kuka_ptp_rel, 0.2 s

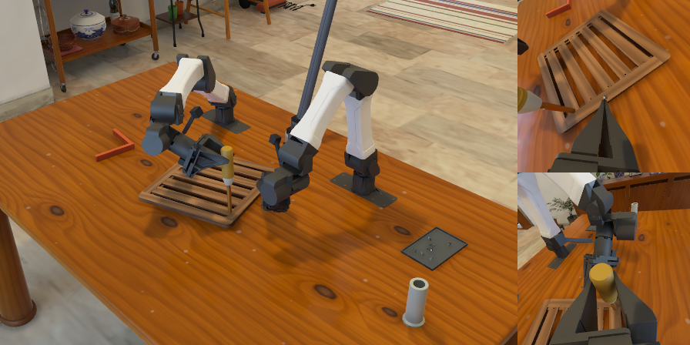R joints 32 55 43 68 25 106, 414 124 187, -39 83 -40, 90 43 0, 31. L joints 0 10 124 44 43 59, 326 149 73, 2 -73 -68, -84 36 -40, 1. Camera 1321 1198 1026, -58 -61 -54, -72 69 -2

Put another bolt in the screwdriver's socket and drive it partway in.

R: PTP_REL {A1 -0.01, A2 -0.40, A3 0.79, A4 -0.67, A5 0.00, A6 0.22}
R: GRIP(21.2)
L: GRIP(0.0)
